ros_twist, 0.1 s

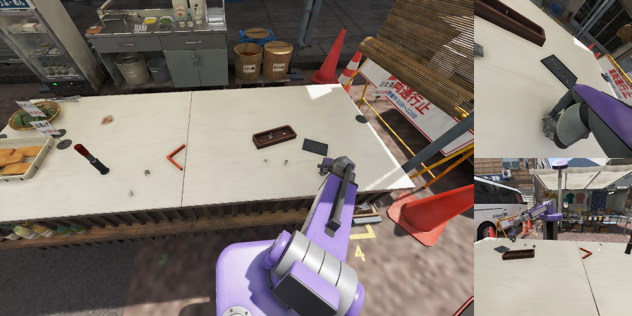R 524 -355 779, -7 3 -100, 94 -32 -8, 0, tips 15 34 122, 16 61 122, 6 35 83, -9 31 74, -18 31 66. Base. Head -5 54. Camera 28 163 1653, 59 -5 -81, -9 -100 0

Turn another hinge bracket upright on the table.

twist: {linear: {x: 0.000, y: 0.000, z: 0.000}, angular: {x: 0.00, y: 0.00, z: 0.00}}
gripper: {position: 0.006}
thumb: {thumb_x: 0.000, thumb_y: -0.016, thumb_z: -0.001}
index: {index_x: -0.001, index_y: 0.022, index_z: 0.001}
middle: {middle_x: 0.000, middle_y: 0.000, middle_z: 0.000}
ring: {ring_x: 0.000, ring_y: 0.000, ring_z: 0.000}
little: {little_x: 0.000, little_y: 0.000, little_z: 0.000}
cmd_vel: {linear: {x: 0.000, y: 0.000}, angular: {z: 0.00}}
head: {pan: 0.00, tilt: 0.00}
